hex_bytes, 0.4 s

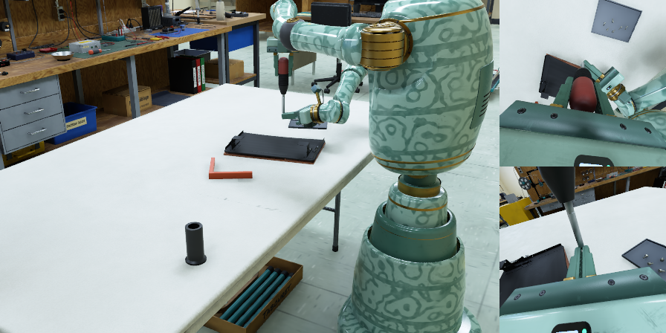R 121 568 1839, -79 23 57, 59 0 81, 2. L 112 410 1844, 0 100 0, 99 0 -17, 37. Base. Camera 648, -1 38 92, 100 2 0

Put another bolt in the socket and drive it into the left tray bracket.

800800800800800800F327FF8157FC7EF809268C25800800800
